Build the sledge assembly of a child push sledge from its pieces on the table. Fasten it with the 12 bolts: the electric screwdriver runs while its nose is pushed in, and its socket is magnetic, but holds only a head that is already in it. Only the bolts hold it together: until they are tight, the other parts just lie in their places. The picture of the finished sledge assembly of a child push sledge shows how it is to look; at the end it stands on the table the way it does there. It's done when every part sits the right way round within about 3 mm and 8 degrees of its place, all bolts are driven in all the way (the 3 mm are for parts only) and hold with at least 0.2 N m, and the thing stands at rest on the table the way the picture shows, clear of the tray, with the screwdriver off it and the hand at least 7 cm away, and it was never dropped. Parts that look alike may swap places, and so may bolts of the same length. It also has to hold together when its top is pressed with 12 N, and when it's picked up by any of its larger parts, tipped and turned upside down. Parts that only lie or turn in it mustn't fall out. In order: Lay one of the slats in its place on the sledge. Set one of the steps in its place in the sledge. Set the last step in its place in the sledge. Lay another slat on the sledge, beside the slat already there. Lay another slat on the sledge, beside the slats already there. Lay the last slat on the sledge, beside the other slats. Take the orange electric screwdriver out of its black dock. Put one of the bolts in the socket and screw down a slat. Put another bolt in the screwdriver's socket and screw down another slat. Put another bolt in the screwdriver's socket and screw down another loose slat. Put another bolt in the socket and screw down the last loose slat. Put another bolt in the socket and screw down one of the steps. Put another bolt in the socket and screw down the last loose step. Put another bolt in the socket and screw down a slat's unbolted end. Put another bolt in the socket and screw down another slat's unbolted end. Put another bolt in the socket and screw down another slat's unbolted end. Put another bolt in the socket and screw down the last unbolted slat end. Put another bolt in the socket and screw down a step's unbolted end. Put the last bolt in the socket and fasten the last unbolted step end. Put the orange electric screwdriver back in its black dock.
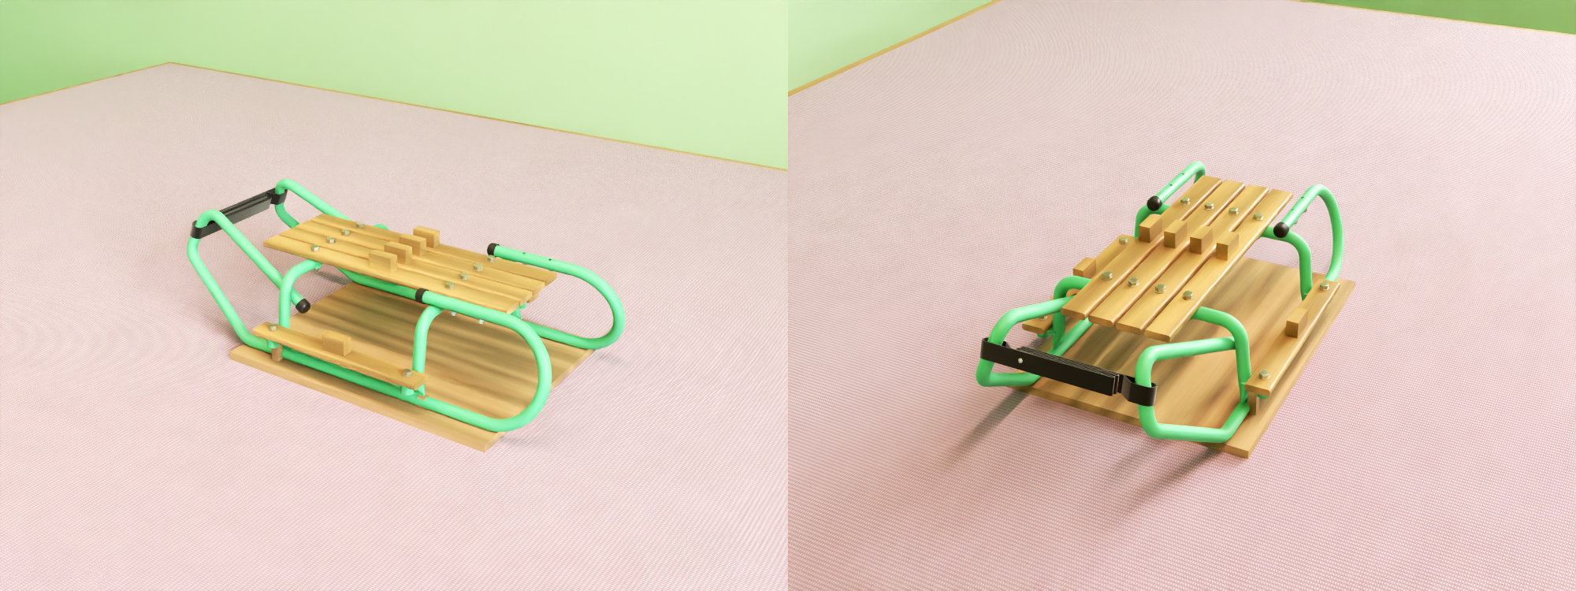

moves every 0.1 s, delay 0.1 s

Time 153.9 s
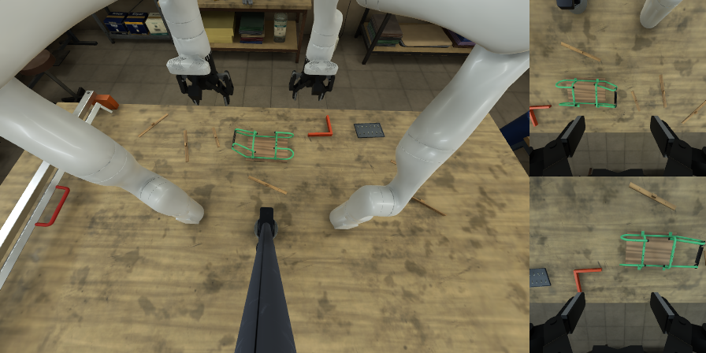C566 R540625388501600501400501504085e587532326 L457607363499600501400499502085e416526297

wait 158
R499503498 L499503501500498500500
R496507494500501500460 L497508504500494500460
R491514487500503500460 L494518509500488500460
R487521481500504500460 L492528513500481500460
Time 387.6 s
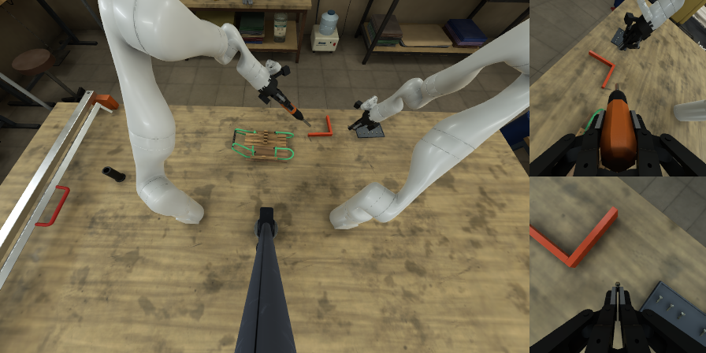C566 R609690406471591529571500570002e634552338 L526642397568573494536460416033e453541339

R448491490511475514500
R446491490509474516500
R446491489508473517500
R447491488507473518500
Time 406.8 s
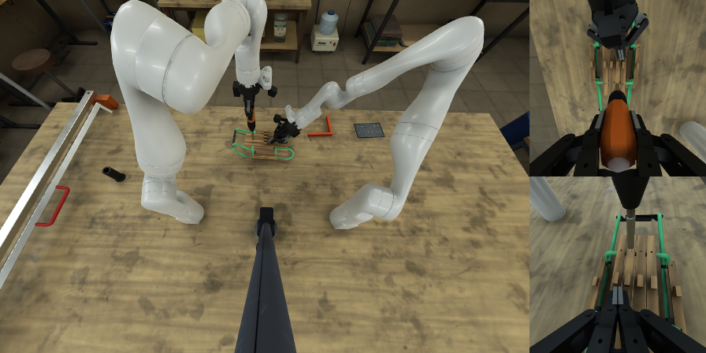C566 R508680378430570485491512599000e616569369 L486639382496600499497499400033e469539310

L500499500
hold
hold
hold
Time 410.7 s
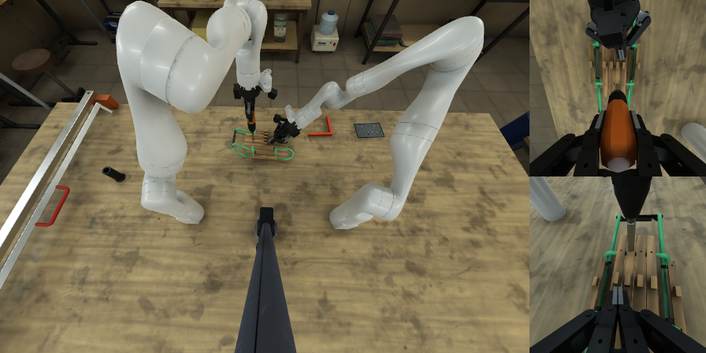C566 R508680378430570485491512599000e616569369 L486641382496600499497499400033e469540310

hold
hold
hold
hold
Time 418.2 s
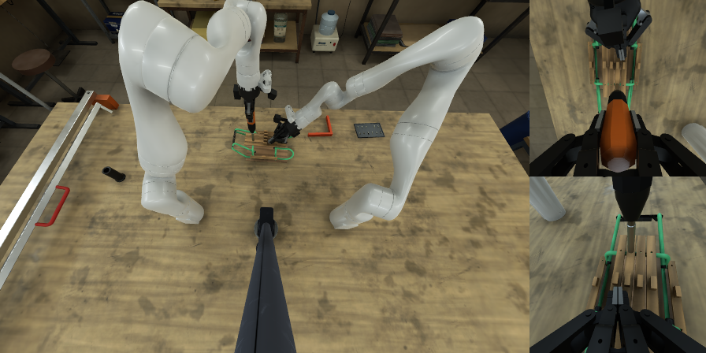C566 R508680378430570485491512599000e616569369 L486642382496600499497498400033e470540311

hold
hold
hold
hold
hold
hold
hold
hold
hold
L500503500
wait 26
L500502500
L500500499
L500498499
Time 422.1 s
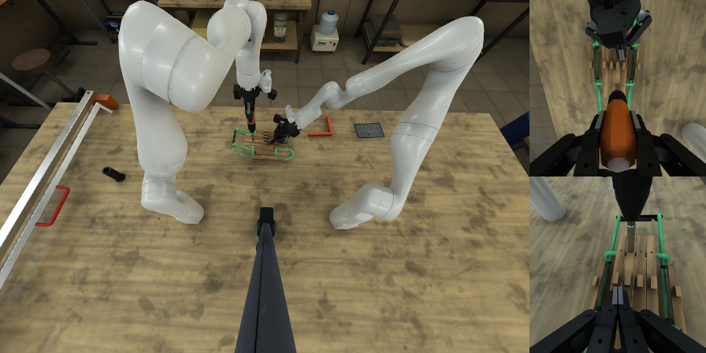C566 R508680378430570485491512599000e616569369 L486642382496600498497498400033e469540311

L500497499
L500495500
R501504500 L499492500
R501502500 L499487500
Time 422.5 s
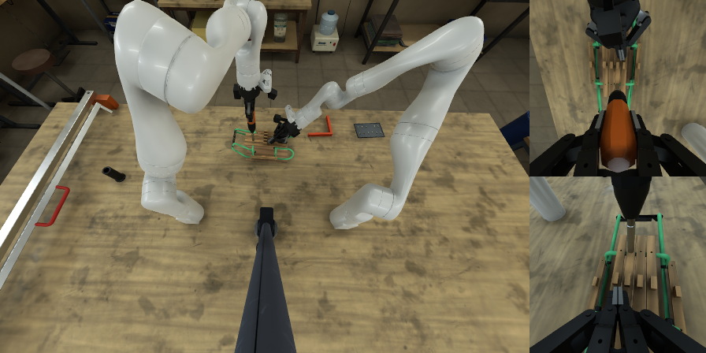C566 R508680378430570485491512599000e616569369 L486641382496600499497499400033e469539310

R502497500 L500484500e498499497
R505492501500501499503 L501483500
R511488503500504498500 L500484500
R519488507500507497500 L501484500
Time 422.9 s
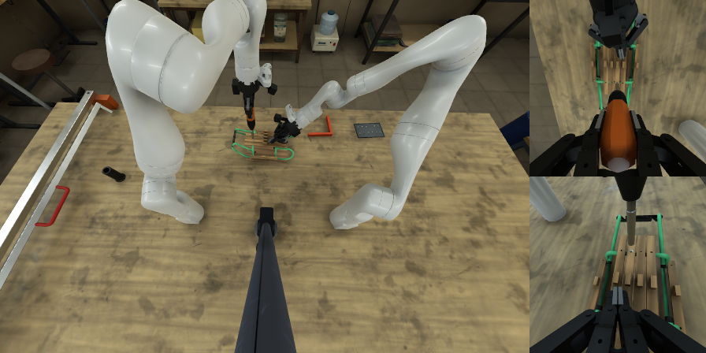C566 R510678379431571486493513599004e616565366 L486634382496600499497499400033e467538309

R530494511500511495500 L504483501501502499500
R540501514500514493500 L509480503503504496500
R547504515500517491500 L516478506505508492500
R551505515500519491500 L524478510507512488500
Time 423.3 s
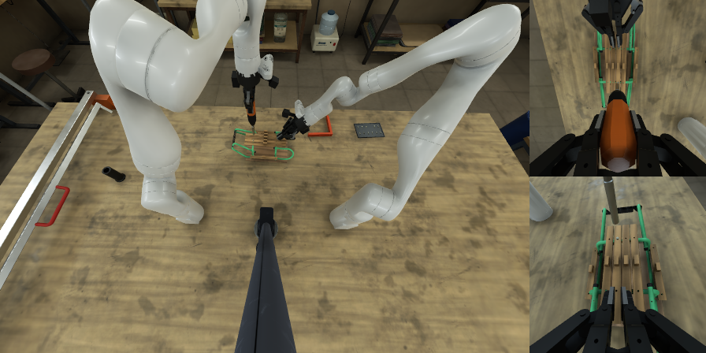C566 R523677383435576497510513599008e620556355 L488627383500600502493502400033e462536308

R553505515499520490500 L531481513508516484500e477490497
R552506513498519491500 L535486515508517481500
R546505512498516492500 L536492514507516480500e474492509
R541507510498515493500 L534496513506514480500e474493515
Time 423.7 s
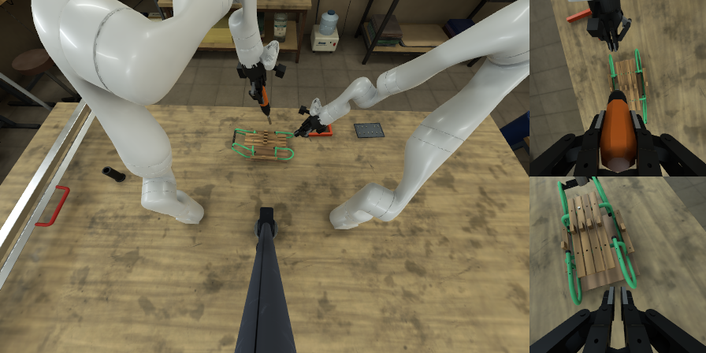C566 R544679389447584512539512591008e619548344 L501621388525596509473516405033e453532309

R538506510497514493500 L531500511504513480500e479496519
R538506510497514493500 L529503510503512481500e486500522
R538506512497514493500 L526508509502511483500e491503526
R544506513496516492500 L524519509501509485500e494506532
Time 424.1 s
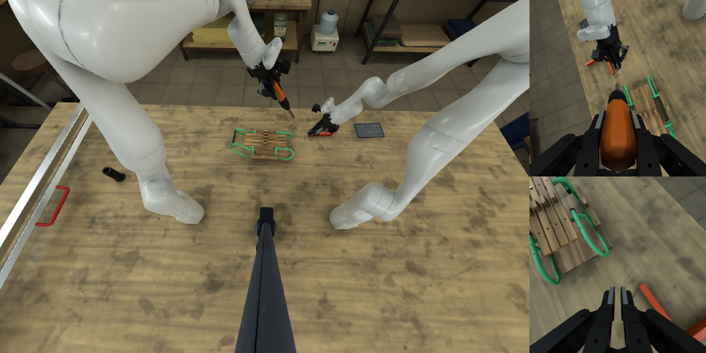C566 R563682394460590519560510579008e615544340 L516623393554584506461531413033e448532319

R552505515495518492500 L521531509500507487500e495509539
R554504515495519492500 L516538507499505490500e496511540
R552504514494519492500 L511537504499503492500
R552504514493519492500 L506528502499502495500
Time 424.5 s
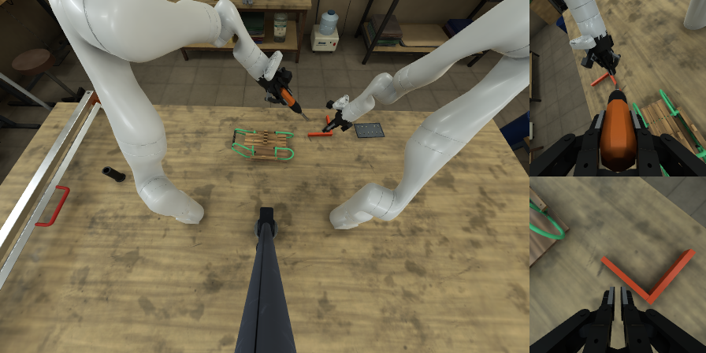C566 R582684399473594520578509562008e608542340 L523636395565576500458536417033e447536334

R555504515492519492500 L503519501499501497500
R554506514492518493500e483508520 L502509501
R552506515492518494500
R552508515491519494500
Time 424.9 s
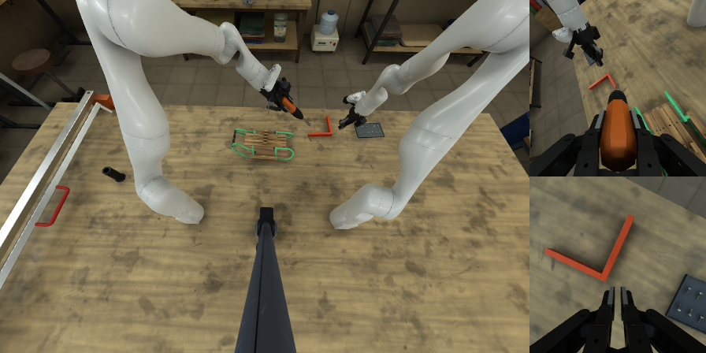C566 R607686406489598514594506535008e602544348 L525643396567574499459537417033e448538338

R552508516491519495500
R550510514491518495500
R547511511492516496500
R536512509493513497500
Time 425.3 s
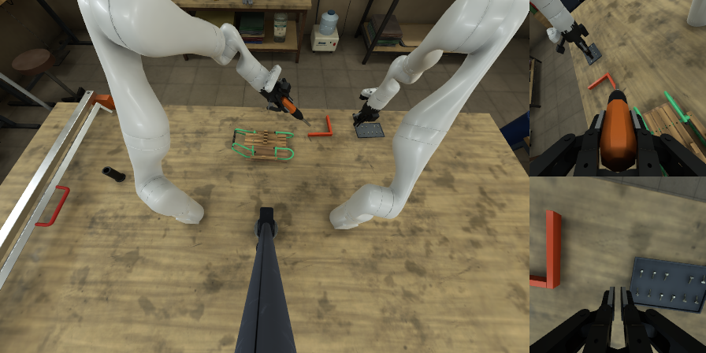C566 R625689411497600505599503511008e602554359 L525643396567574499459537417033e448538338

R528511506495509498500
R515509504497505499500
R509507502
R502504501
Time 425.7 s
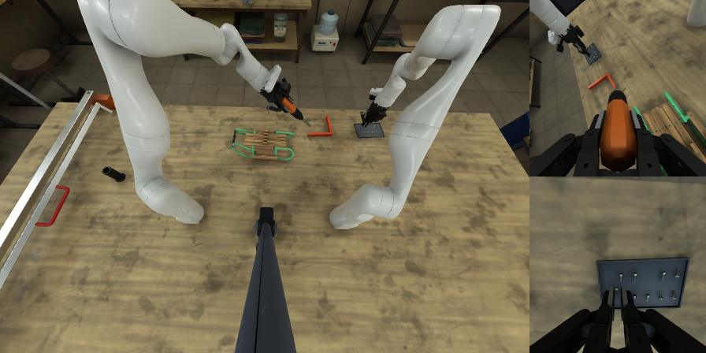C566 R636693413499600498600501499008e605560365 L525643396567574499458537417033e448538338

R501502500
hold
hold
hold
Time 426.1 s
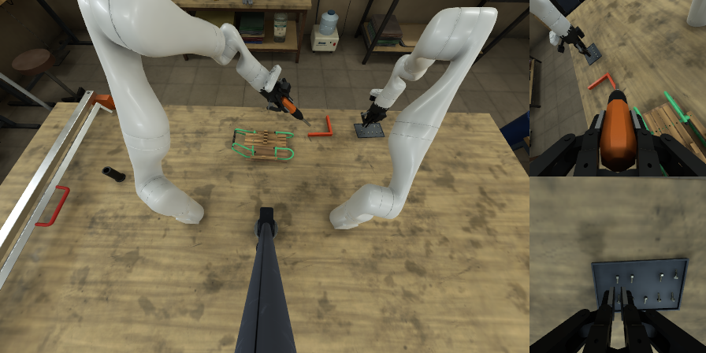C566 R636693413499600498600501499008e605560365 L525643396567574499458537417033e448538338

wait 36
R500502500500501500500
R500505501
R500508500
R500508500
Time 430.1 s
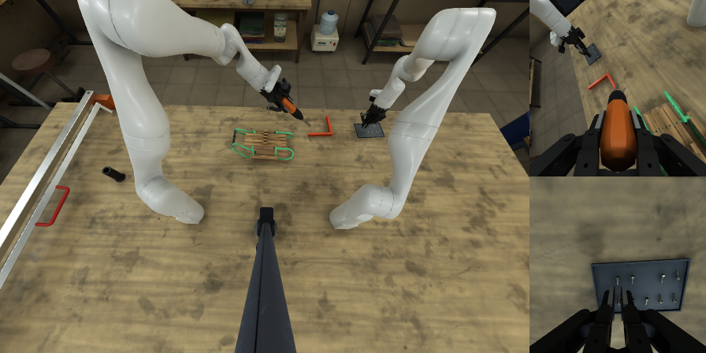C566 R636696413499600498600501498008e605561366 L525643396567574499458537417033e448538338

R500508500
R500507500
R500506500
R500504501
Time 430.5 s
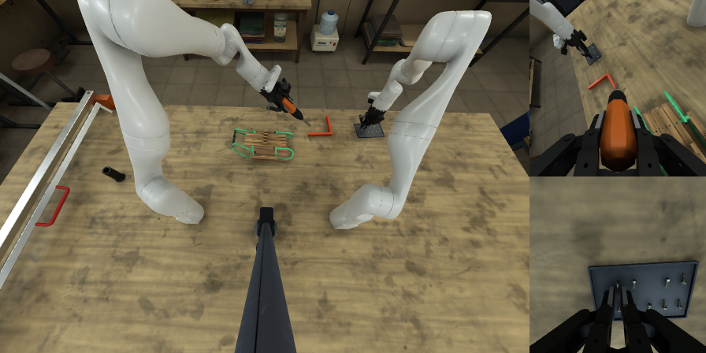C566 R636698413499600498600501498008e606563367 L525643396567574499458537417033e448538338

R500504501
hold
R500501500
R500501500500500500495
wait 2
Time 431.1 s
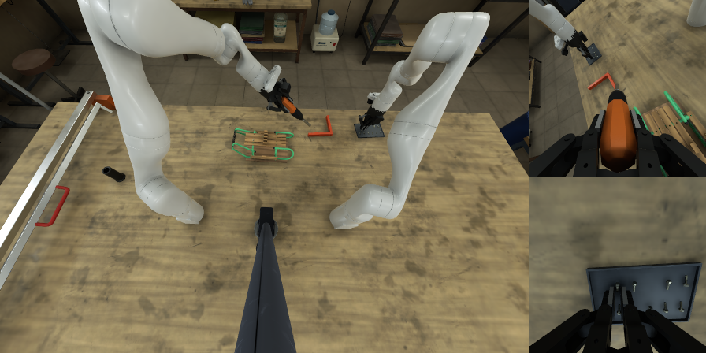C566 R636699414499600498600501498008e606563368 L525643396567574499458537417033e448538338

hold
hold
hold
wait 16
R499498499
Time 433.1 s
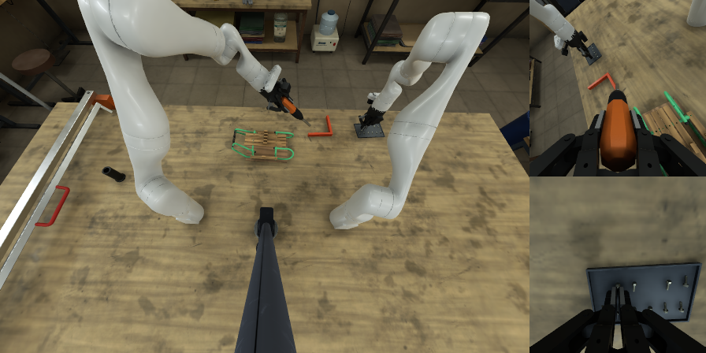C566 R636699414499600499600501498002e606563368 L525643396567574499458537417033e448538338

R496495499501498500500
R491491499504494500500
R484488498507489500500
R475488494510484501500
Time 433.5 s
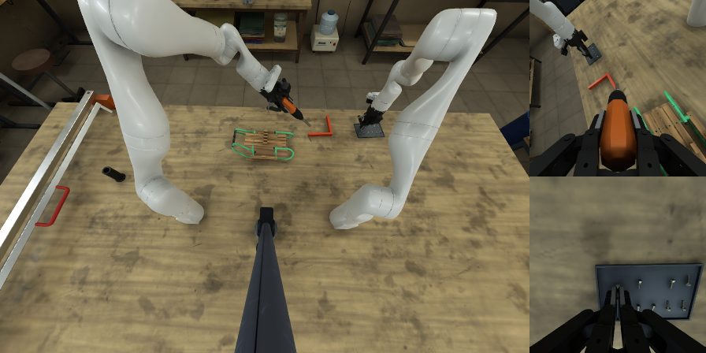C566 R631696412498600505599501510002e605558364 L525643396567574499458537417033e448538338

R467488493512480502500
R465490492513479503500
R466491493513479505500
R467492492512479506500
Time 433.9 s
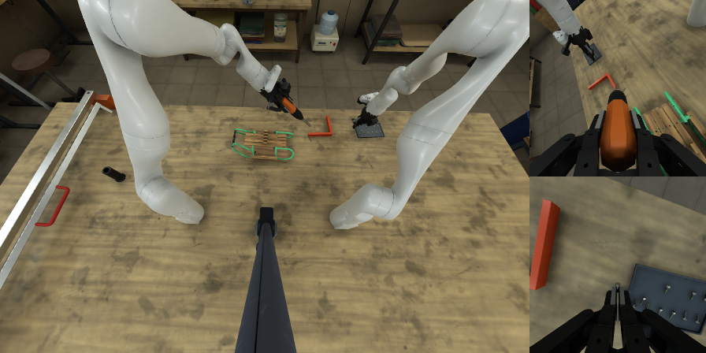C566 R617692409490597521592501540002e611549351 L525643396567574499458537417033e448538338

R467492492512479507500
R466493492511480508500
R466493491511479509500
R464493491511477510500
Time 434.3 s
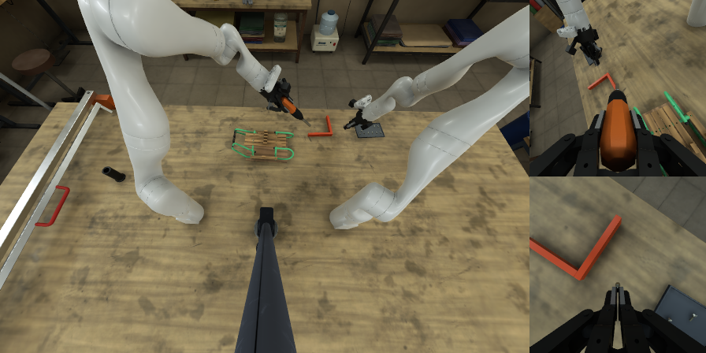C566 R604689406475592530578501563002e628549339 L525643396567574499458537417033e448538338

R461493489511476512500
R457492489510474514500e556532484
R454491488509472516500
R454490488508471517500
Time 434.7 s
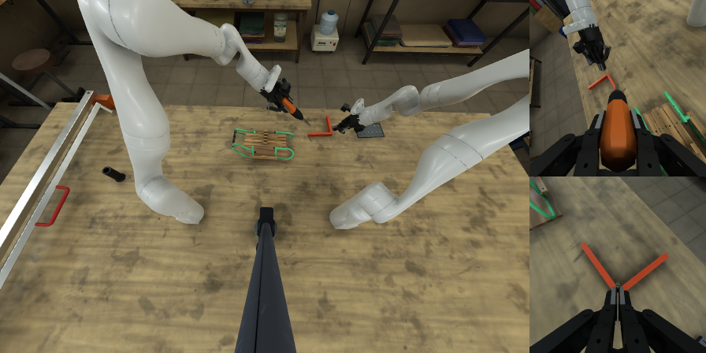C566 R584685401445579527544500590002e649560333 L525643396567574499459537417033e448538338

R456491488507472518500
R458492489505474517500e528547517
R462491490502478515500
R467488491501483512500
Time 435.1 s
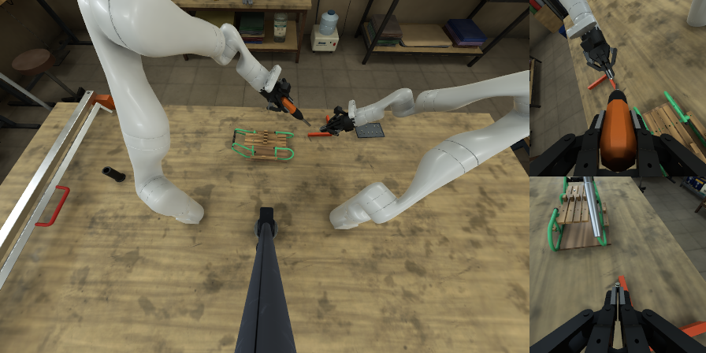C566 R569682397425565510514500599002e660577338 L525643396567574499458537417033e448538338

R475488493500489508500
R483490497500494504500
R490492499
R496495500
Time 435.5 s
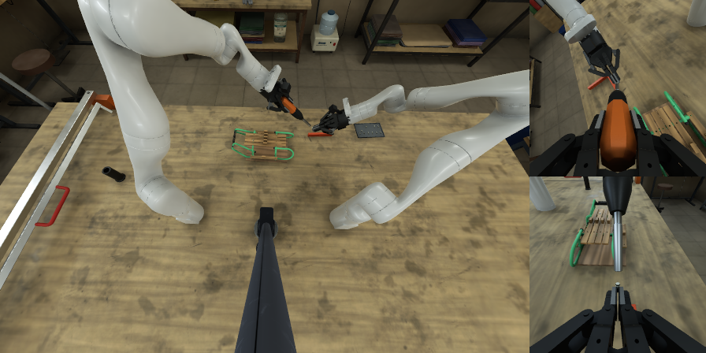C566 R561678395420560502503500600002e660581342 L525643396567574499458537417033e448538338

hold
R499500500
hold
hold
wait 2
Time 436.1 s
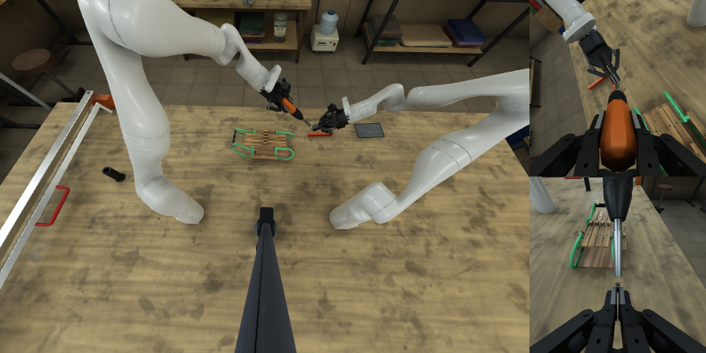C566 R561677395420559502503500600002e660580342 L525643396567574499458537417033e448538338

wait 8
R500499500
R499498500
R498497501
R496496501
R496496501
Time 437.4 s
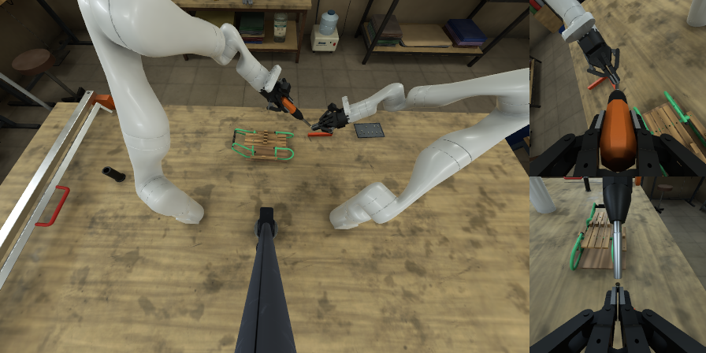C566 R560676395420559502503500600002e659580342 L525643396567574499458537417033e448538338

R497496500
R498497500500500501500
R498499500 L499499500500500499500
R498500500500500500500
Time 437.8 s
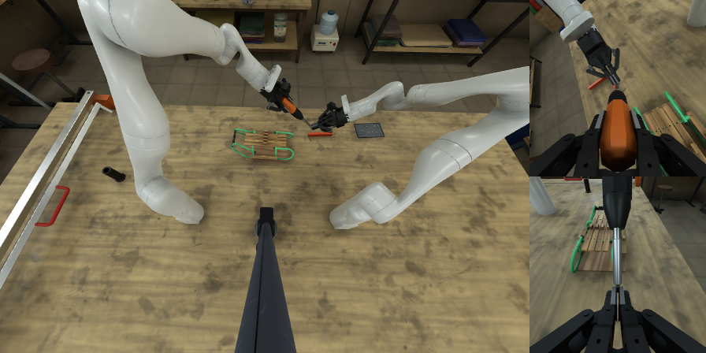C566 R559675395419559502503500600002e659579342 L524643396568574499459537417033e448538338

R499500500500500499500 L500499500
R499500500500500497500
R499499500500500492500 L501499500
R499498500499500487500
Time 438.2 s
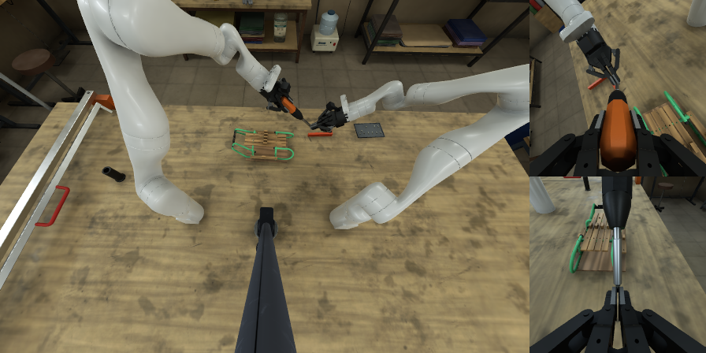C566 R559675395424566502503500600002e656575343 L524643396567574499459537417033e448538338

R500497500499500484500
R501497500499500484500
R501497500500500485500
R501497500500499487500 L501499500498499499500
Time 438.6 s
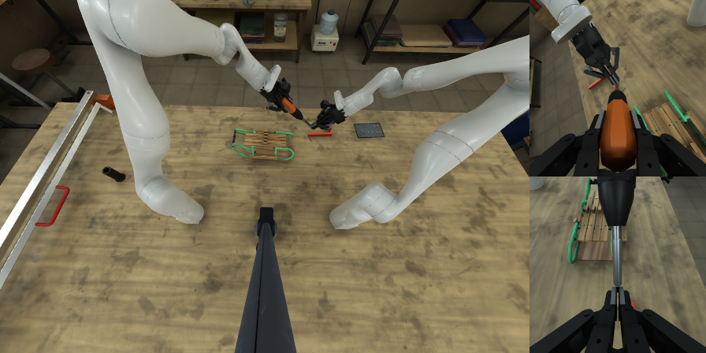C566 R559674395441581501503500600002e638558343 L524643396567574499459536417033e448538338

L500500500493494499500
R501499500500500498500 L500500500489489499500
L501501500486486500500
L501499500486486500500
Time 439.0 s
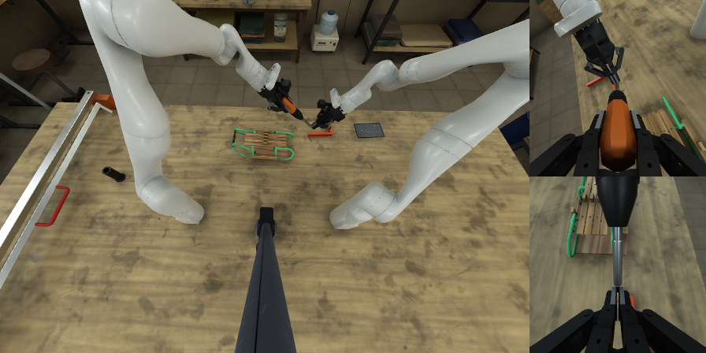C566 R560674395445583501503501600002e633554343 L525643396568574498473522406033e449539338

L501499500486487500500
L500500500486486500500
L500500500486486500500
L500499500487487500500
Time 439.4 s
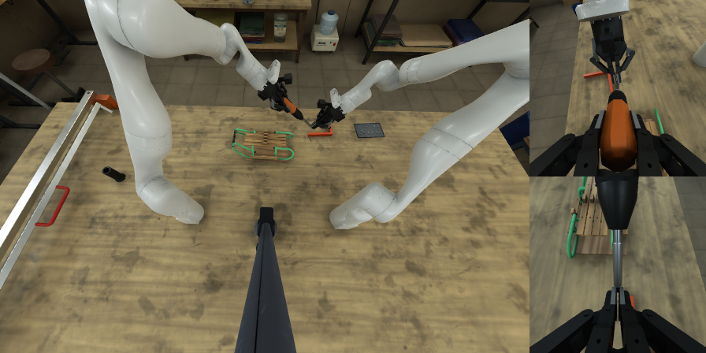C566 R560674395444583501503501600002e633554343 L525643396568573497493502400033e450539338

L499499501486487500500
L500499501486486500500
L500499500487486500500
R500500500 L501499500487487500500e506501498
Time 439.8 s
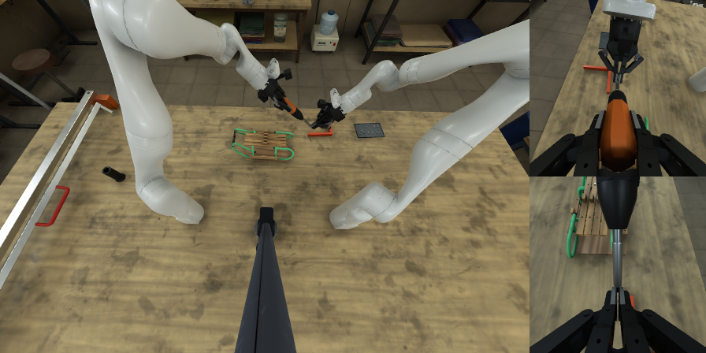C566 R560673395444583501503501600002e633554343 L526642396568573495513482403033e451540339

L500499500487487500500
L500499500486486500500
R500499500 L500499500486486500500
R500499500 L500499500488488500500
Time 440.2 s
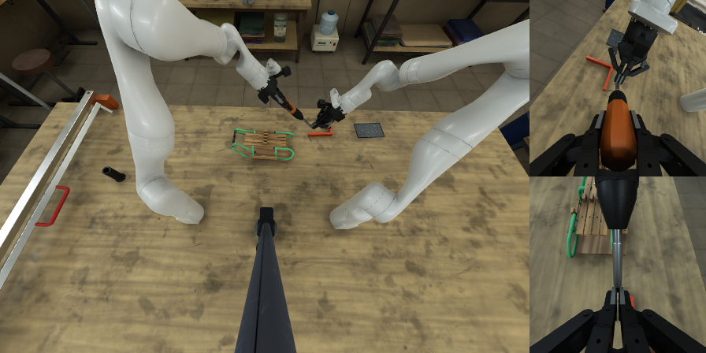C566 R560673395444583501503501600002e633554343 L526642396568573494530465411033e453540338

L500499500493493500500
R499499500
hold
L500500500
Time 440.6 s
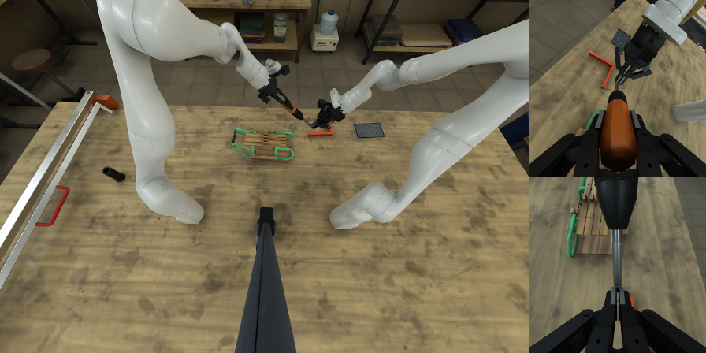C566 R560673395445583501503501600002e633554343 L526642396569572494535460416033e453540338

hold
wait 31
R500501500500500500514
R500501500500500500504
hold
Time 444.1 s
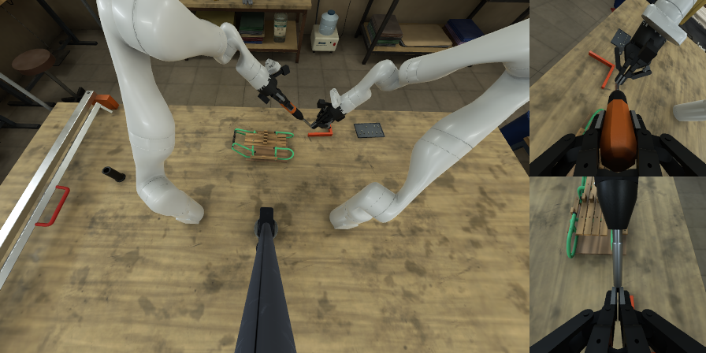C566 R559674395445583501503500600003e632554343 L526642396569573494536460416033e453540338

hold
R501501500
L499497501
R501501500
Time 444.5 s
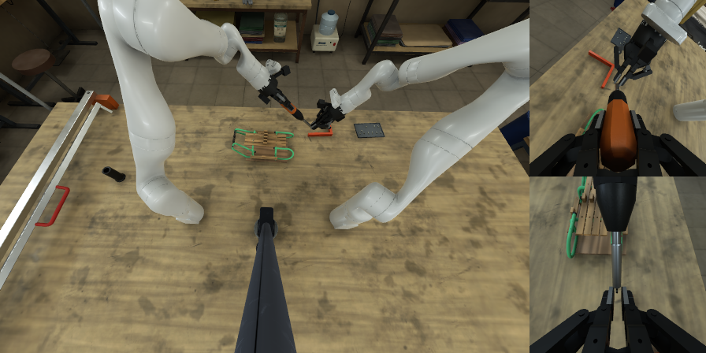C566 R559674395445583501503501600010e633554343 L526642396568573494535460416033e453540338

R501502500 L497496502
R502503500 L495493501
R504506499 L490488501500501502500
R503507498500500501496 L486484498499503505500
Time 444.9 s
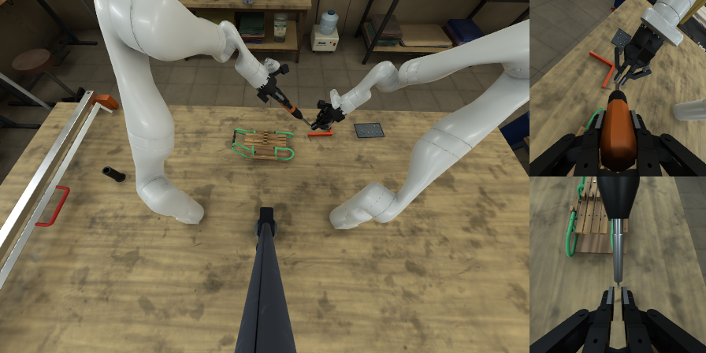C566 R561676395445583501503501600010e633555344 L523639397567574493536461415033e452540338

R496507496499499502500 L480482495499507509500
R485504495498499502500 L474483491500510514500e503497490
R472502493498498503500 L468486490502512518500
R463499491497498503500 L464489488503514521500
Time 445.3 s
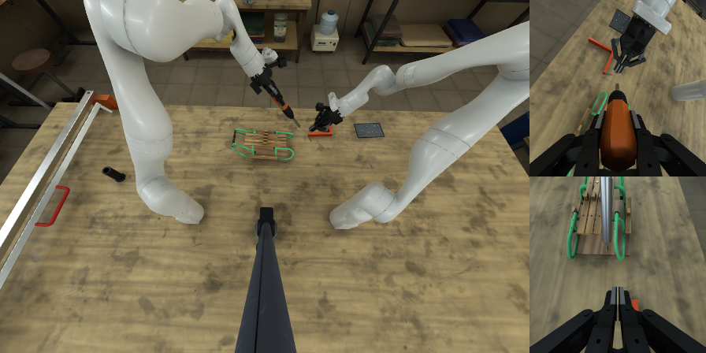C566 R555677393442581498501503600002e634558347 L513633393551585487531467411033e452538334

R456497489497498504500 L462491489505516522500e510499488
R452495489497497505500 L462491489507518523500
R451496489497497505500 L464492490509519522500
R450496489497497505500 L465492491511519521500
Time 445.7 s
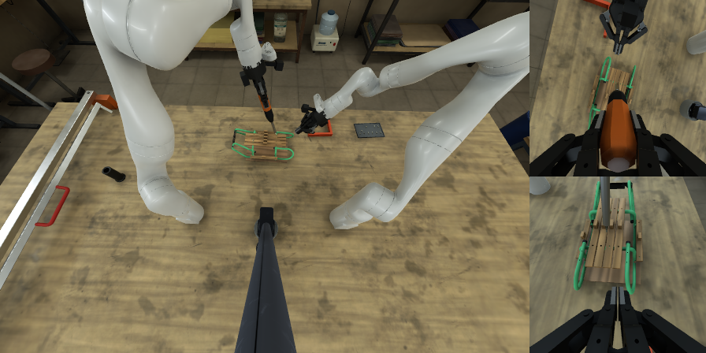C566 R535676389437577492497508600002e628560355 L497630389517598488516485402033e455537327

R449496488497497505500e479507520 L470496493510516517500
R451497488497497505500 L476501494508513512500
R457500490498498504500 L484507496505508508500
R466505493498499504500 L492509498502504504500
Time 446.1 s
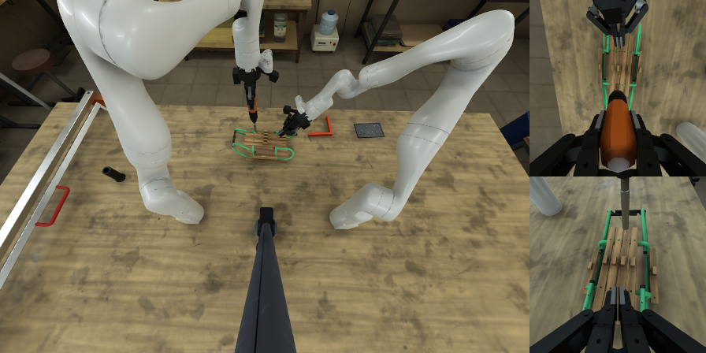C566 R513675384432572486492512599002e619564364 L486631387497600499498499400033e453534320

R477508496499499503500 L498508499
R488511498 L499506499
R495510499
R499510499
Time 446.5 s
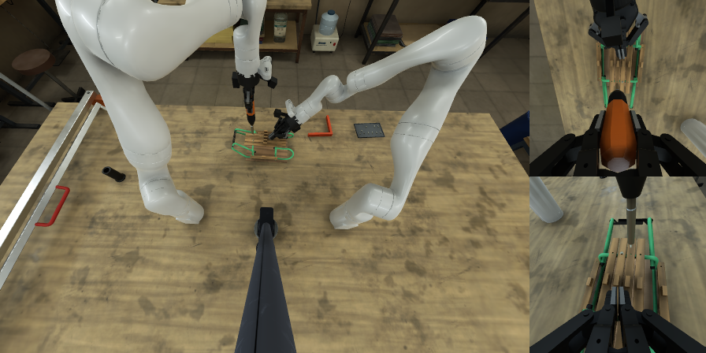C566 R508679383431571485491512599002e616569369 L486634386496600499498499400033e454534320

R500507501500500500500
R501505501
R501504501
R501504501
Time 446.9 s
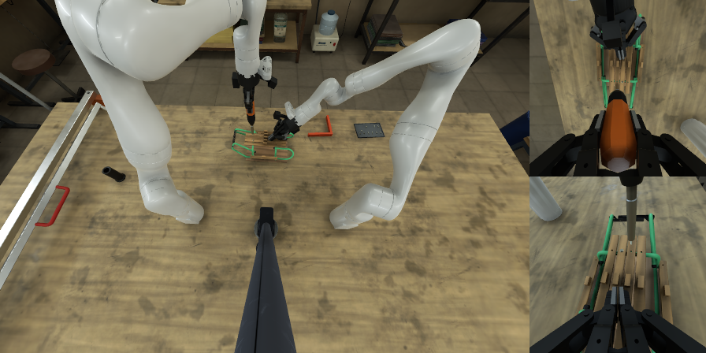C566 R508680383431570485491512599001e617571370 L486634386496600499498499400033e454534320

hold
hold
hold
hold
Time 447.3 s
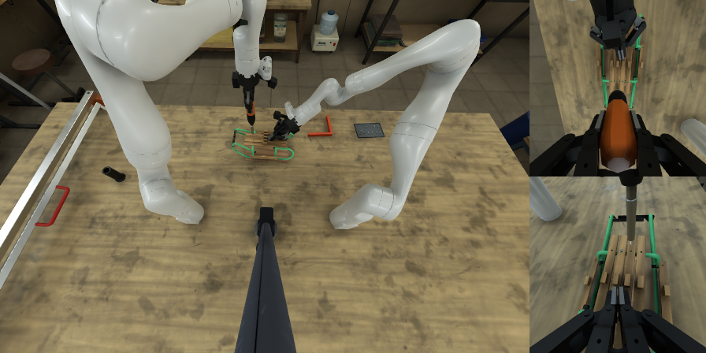C566 R508680383431570485491512599001e617571371 L486634386496600499498499400033e454534320

hold
hold
hold
hold
hold
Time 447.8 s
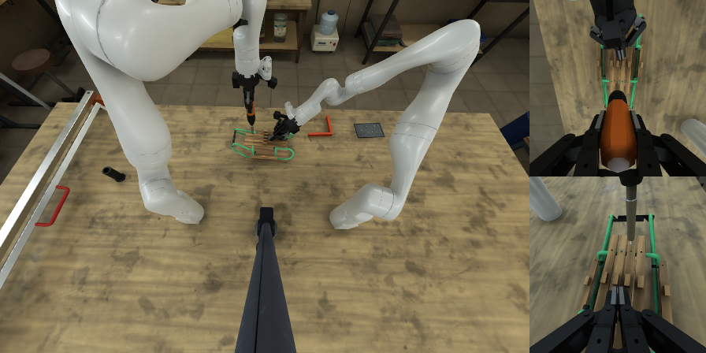C566 R508680383431570485491512599001e617571371 L486634386496600499498499400033e454534320

hold
hold
hold
hold
